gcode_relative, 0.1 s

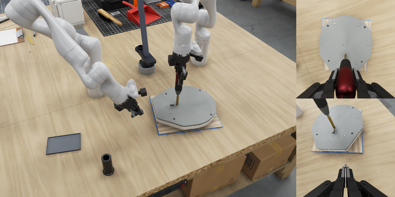R 403 -232 878, -2 54 -84, 96 -21 -16, 2. L 378 -16 974, 1 1 -100, 97 -26 1, 34. Camera 1199 -571 1741, -67 32 -67, 44 90 0

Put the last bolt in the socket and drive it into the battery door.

T1 G91 G1 X1.2 Y7.2 Z1.0 A0.3 B-2.2 C3.1 S0.0
T2 G91 G1 X0.0 Y0.0 Z0.0 A0.0 B0.0 C0.0 S19.6
